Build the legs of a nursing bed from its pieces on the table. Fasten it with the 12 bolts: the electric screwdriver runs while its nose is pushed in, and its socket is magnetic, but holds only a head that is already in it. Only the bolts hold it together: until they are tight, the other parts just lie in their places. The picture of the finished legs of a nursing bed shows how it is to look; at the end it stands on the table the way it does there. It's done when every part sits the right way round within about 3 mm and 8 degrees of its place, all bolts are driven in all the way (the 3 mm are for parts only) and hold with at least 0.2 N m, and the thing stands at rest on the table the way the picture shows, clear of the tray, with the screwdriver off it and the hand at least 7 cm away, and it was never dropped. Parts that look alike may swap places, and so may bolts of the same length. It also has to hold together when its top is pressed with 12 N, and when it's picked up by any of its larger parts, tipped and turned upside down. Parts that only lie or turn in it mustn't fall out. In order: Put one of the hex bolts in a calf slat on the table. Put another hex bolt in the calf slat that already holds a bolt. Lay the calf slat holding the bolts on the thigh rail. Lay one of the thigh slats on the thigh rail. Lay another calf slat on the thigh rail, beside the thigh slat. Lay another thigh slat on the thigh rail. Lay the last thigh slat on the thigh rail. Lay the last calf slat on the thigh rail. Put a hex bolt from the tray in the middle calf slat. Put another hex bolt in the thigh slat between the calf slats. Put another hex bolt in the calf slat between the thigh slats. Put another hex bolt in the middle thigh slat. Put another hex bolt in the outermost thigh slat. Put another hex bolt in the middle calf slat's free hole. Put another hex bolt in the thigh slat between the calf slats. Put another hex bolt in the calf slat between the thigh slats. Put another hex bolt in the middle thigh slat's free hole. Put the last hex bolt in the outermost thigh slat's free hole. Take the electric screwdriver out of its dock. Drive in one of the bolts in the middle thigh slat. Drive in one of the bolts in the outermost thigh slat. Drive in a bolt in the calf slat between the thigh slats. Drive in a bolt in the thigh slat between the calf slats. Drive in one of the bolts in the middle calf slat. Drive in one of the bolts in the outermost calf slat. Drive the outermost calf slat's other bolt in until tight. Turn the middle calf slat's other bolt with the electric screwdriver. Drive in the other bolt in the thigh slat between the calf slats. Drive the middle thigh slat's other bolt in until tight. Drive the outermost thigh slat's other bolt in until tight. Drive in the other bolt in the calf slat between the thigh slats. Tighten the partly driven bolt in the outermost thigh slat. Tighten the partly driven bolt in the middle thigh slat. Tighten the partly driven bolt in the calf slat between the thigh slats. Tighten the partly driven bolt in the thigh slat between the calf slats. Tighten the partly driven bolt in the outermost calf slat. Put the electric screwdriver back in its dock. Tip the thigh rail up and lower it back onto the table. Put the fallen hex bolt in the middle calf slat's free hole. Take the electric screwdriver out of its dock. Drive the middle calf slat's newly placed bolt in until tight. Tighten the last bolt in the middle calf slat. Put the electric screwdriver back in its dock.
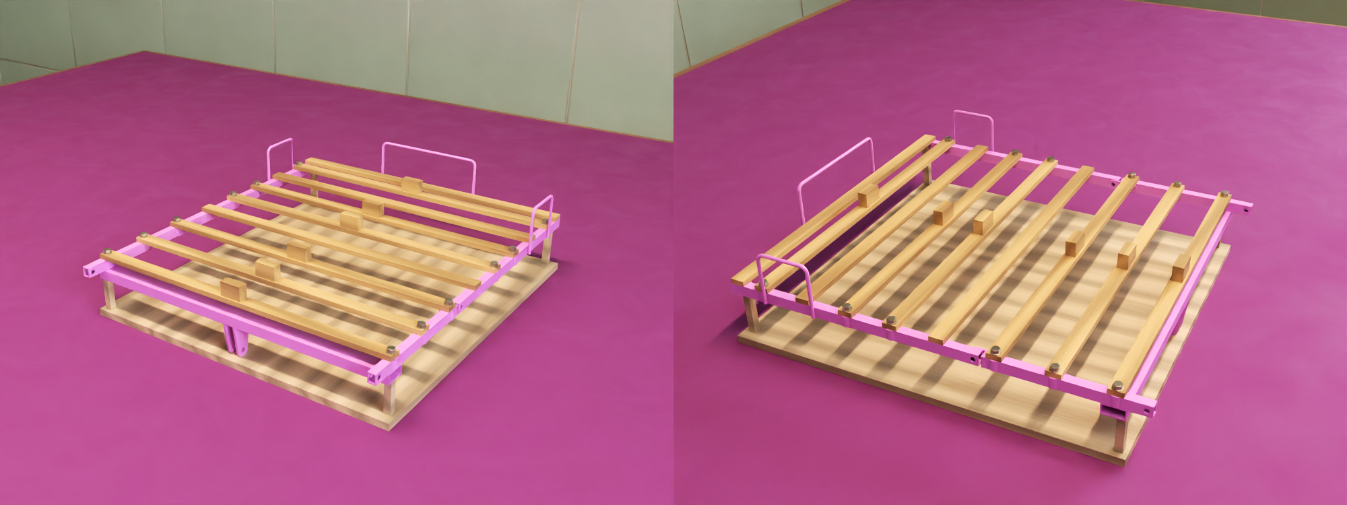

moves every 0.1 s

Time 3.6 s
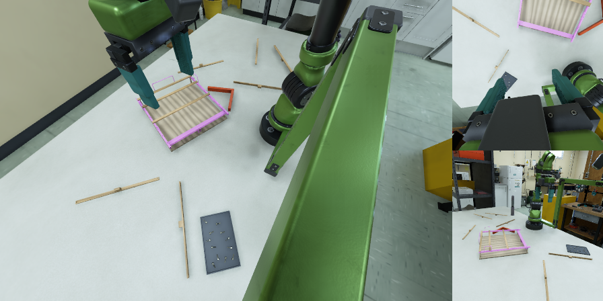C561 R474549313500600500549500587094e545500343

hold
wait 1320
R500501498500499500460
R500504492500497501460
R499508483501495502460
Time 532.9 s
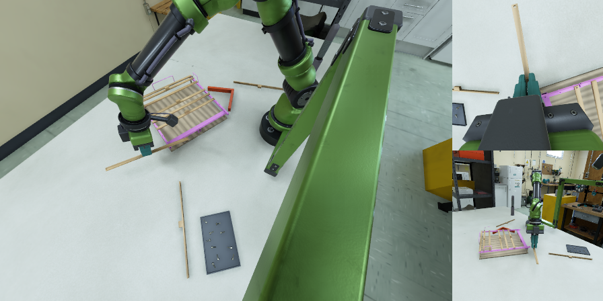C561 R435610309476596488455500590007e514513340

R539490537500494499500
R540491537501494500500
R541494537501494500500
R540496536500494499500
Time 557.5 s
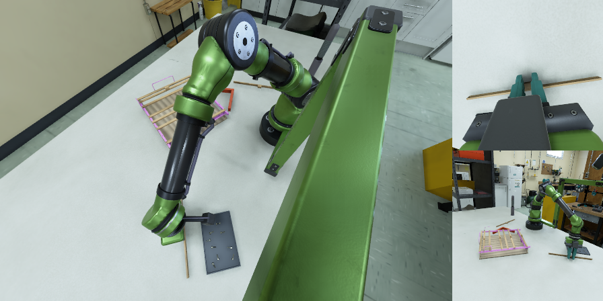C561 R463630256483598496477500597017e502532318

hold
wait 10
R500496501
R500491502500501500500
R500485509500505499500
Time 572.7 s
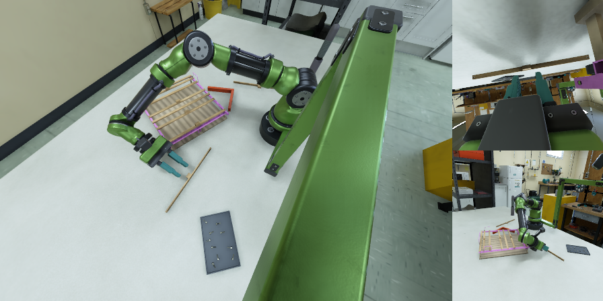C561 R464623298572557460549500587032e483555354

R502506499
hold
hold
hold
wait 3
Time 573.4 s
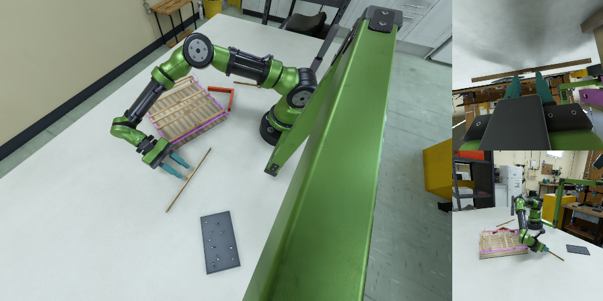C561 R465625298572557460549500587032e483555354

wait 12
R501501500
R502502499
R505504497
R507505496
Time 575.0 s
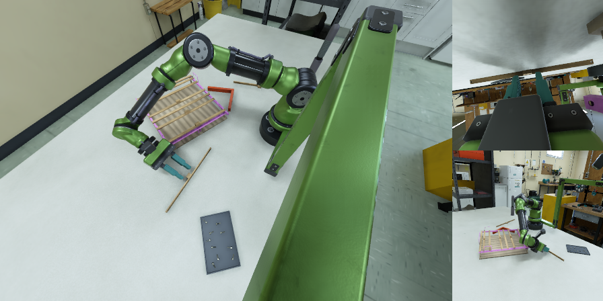C561 R466626297572557460549500587032e483555355

R507506496
R505505497
R504504497
R503502498
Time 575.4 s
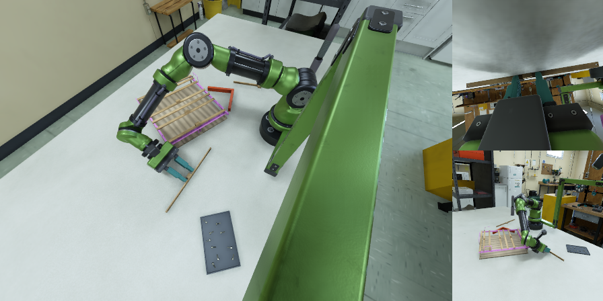C561 R468628296572557460549500587032e483555355

hold
hold
R500500500500500500468
hold
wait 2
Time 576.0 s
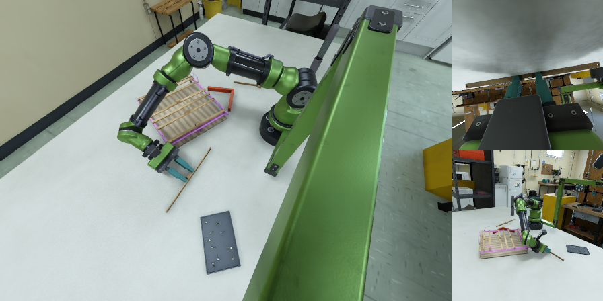C561 R468628295572557460549500587024e483555355

hold
hold
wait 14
R500497501
R500491501501499501500
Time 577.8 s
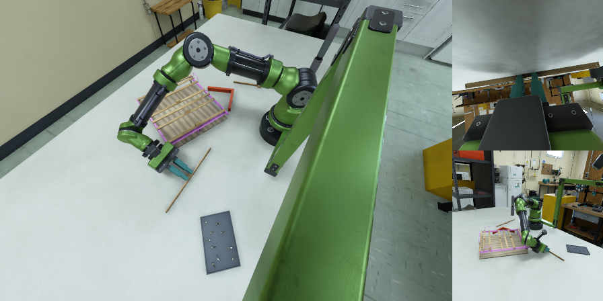C561 R468628296572557460548500587017e483555355

R499482505502495503500e504489501
R498472510502490505500
R496465517503484508500
R496462522504478512500
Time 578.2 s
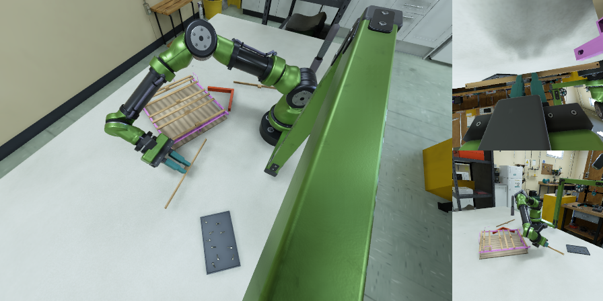C561 R467617300572564472536501593017e486547354

R495463526504474514500
R493467526503472515500
R492472525502472515500
R493476525500472516500
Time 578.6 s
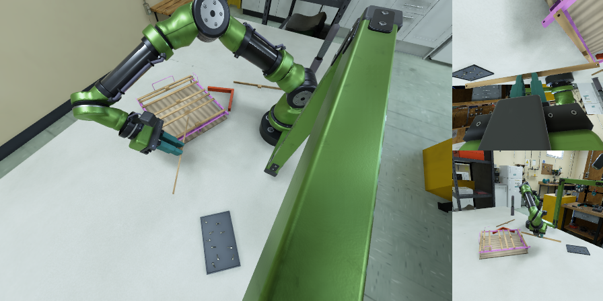C561 R465604309563578498503501600017e493534350

R494481524498473515500
R494485522497474514500
R494488521496474514500
R495489520494474514500
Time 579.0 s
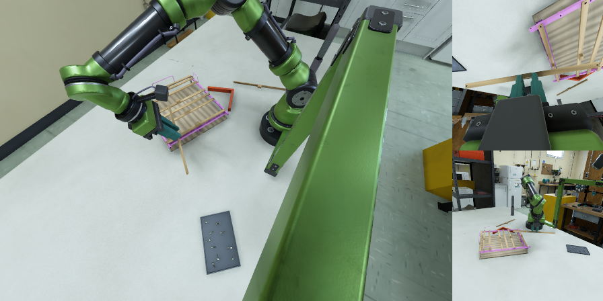C561 R462596320538591517460500591017e502523353

R495491520492473514500e528478521
R495493521491473513500
R495494520490474511500
R495495517489475510500
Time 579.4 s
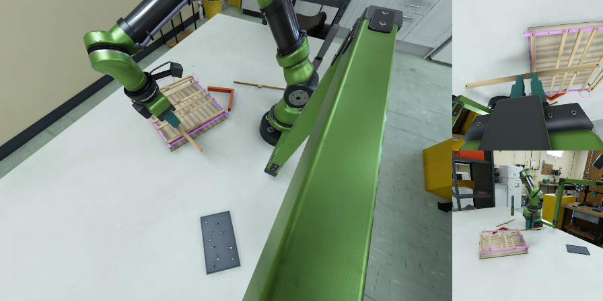C561 R460593329514598515427500569017e514514361

R496496516488475509500
R498496516487474508500
R500496517486473506500
R502497517485472505500e519503532
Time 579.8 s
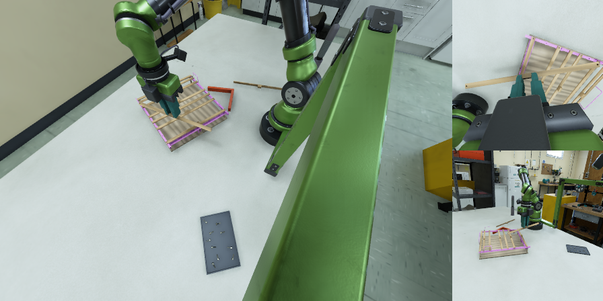C561 R459591335500600501409500541017e525510371

R503501516485473504500
R503503515485474502500
R504506515485474501500
R506510515485474499500
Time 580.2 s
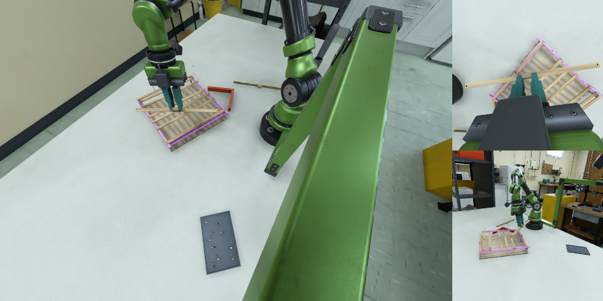C561 R460592343501597476400501497017e529516386

R508514516485473498500
R508519517485472496500
R508524517486473495500
R508530515487475494500
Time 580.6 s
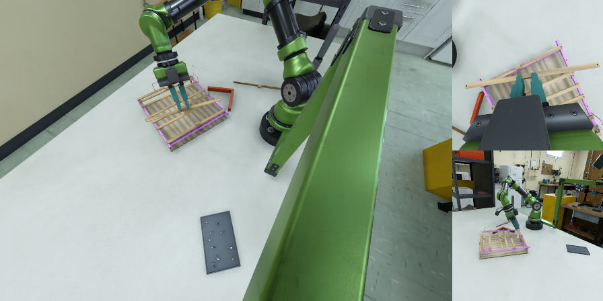C561 R464600350520589458409501459017e523530399

R507532512490480495500
R505530508494486496500e484528509
R502524504497493498500
R501517502
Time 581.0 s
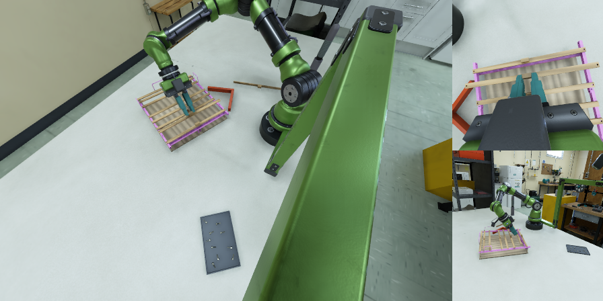C561 R466612353535582455420501440017e516542403

R500510501
R500504500500500500500
hold
hold
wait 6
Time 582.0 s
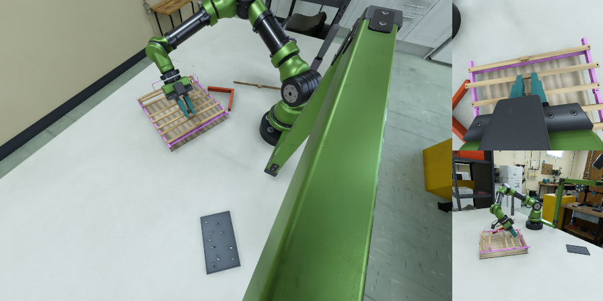C561 R466615353535582455420501440017e516543404

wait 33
R500502500
R500504500499499500500
R500505500
R500505500
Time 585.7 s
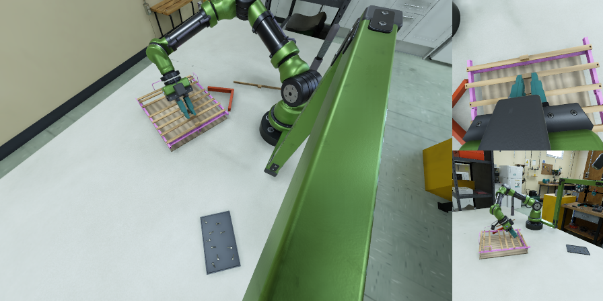C561 R466616353535582454421500439017e515544404

R500505500
R500504500
R500502500500500500514
R500501500500500500513
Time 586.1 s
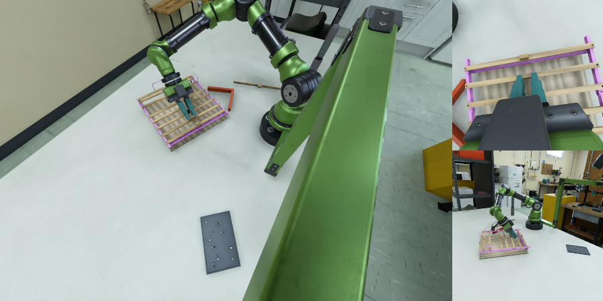C561 R466617353535582454421500439017e515545404

hold
hold
hold
hold
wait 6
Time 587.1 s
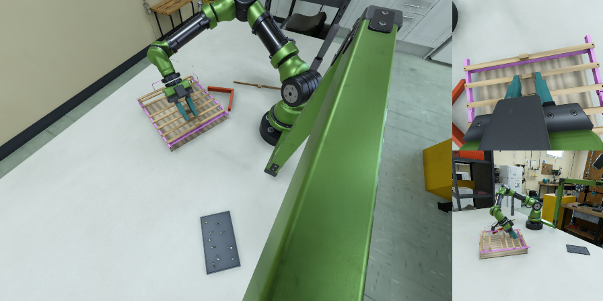C561 R466618353535582454421500439030e515545404

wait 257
R500499501
R498495503
R497490505
R497481507501501499500
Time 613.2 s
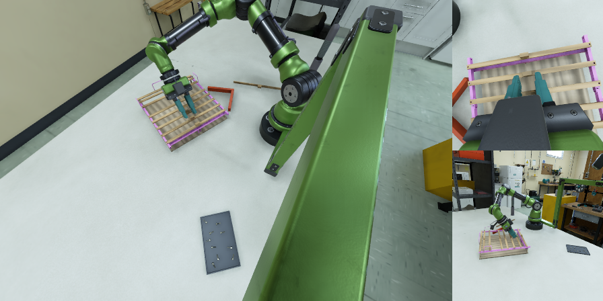C561 R465615355535582454421500439030e515544404

R500476510502504497505
R505478513505510493500
R511484515508516489500
R515490516510520486497
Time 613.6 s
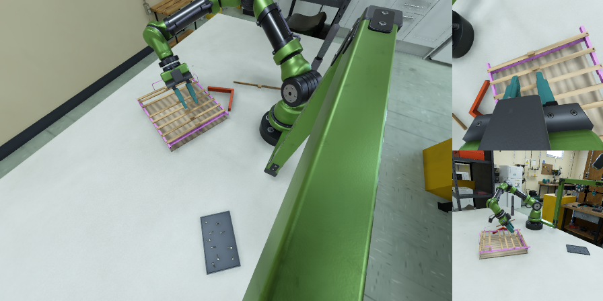C561 R468606361537582455412515454035e519537402

R518494518511523484500
R520497519512524483500
R521498519512524484507e515488499
R521498519511524485500
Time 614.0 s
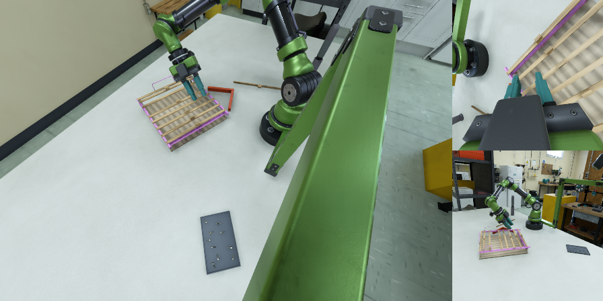C561 R475605367540580456408538487031e525531401

R521498520511525485500
R521498520511525485500
R521499520511525486500
R521500520511525486500
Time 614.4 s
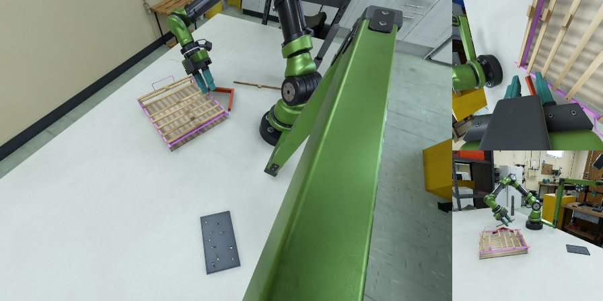C561 R485604377539579454424556532032e532526400

R522501519511525486500
R522502519510525486500
R522503519510526487500
R521502518510526487500
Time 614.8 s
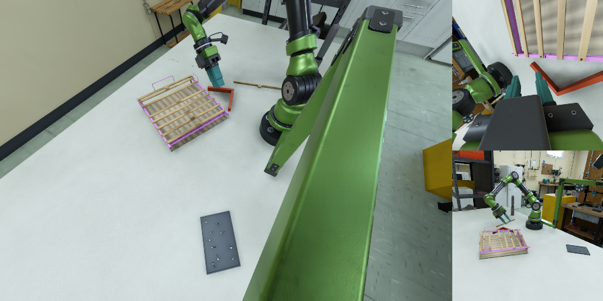C561 R495605385537579451455561565032e538521397

R521502518511526487500e514491495
R521503518510527488500
R522504518510527489500
R522503517509527488500
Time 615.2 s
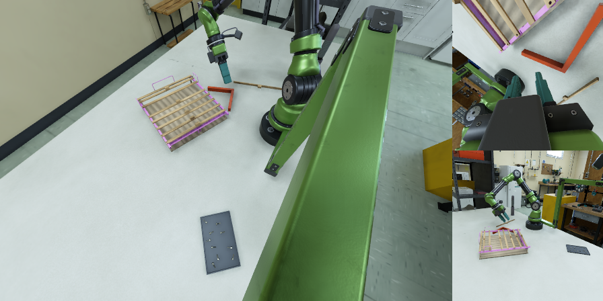C561 R504606393531581450495554584032e544517395

R523503517509527488500
R523503517509528489500e506489486
R523504516509528490500
R522504516509528490500
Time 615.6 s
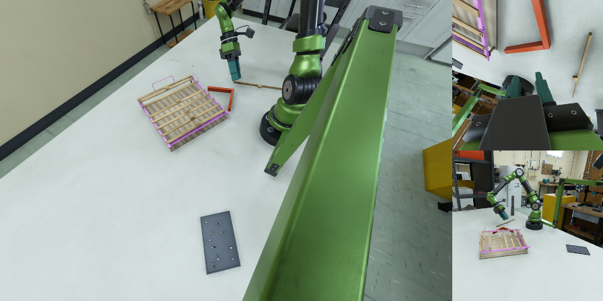C561 R514608400522583449539540583032e547513390

R522504516508529490500e502492488
R522504514508529490500
R521505513508529491500
R522506512507529491500
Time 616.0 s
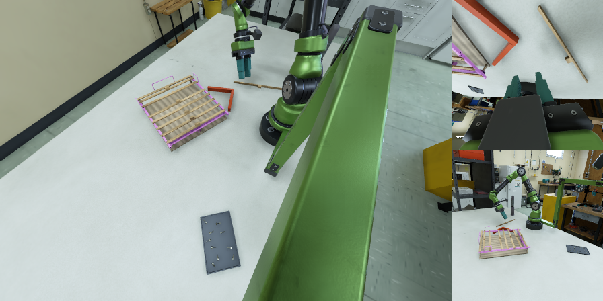C561 R523610406512587451575524561032e549510385

R523507511507529492500e502495492
R523508511507529492500
R522508511506529493500
R523509510506530493500
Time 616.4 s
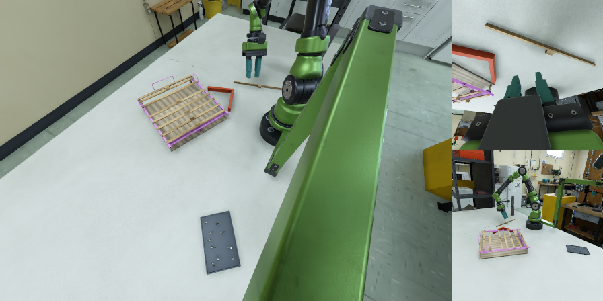C561 R532613410502590456596510525032e551508383

R522510509506530494500e501498495
R522510508505529494500
R520511507504525495500
R515516504503519496500
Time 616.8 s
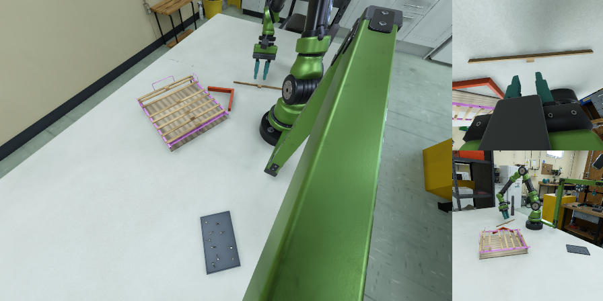C561 R540617413494593463599502489032e552507382

R508518501502512497500
R503516499
R500511499
R500506499
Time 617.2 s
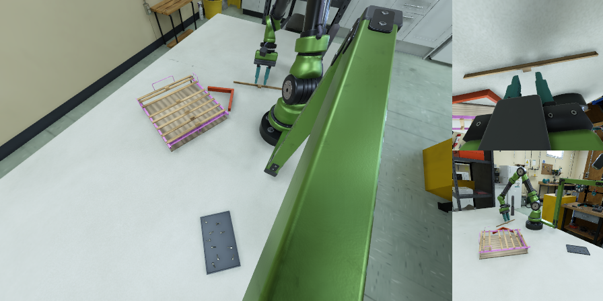C561 R542624413493593465598500479032e552509385

hold
hold
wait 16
R500502500
R500504499
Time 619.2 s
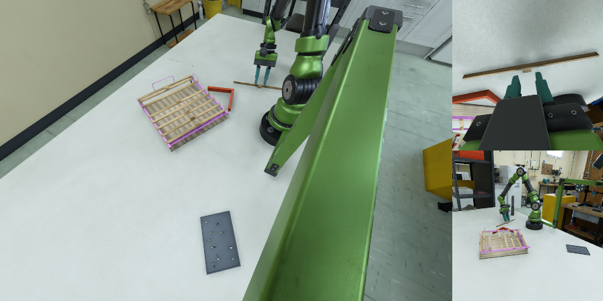C561 R542625413493594465598500479032e552509385

R500508498501501500500
R500510497
R500509498
R500507498
